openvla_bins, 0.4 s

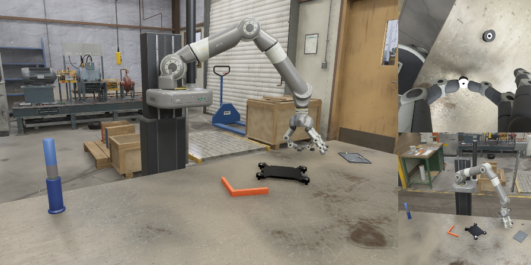R 505 80 1449, 3 98 20, 87 7 -48, 15, tips 0 -22 158, 30 111 167, 0 16 160, -30 108 169. Base. Camera 426, 0 -98 -22

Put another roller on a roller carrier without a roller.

114 99 74 129 127 129 1 128 128 128 128 127 129 128 128 128 128 128 128 128 128 128
